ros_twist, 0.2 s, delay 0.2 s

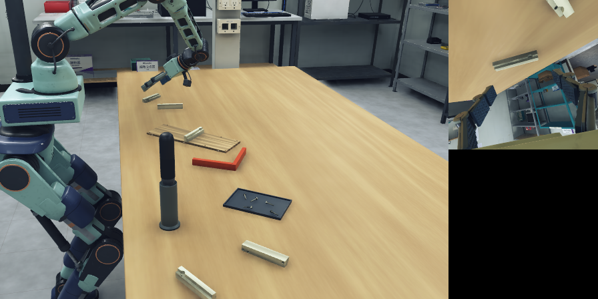R 359 388 830, -60 53 -59, -67 -75 1, 114. Base. Camera 236 -1452 1330, 21 89 -40, 98 -22 2

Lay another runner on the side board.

twist: {linear: {x: -0.005, y: 0.001, z: -0.023}, angular: {x: 0.03, y: 0.01, z: 0.00}}
gripper: {position: 0.114}
cmd_vel: {linear: {x: 0.000, y: 0.000}, angular: {z: 0.00}}
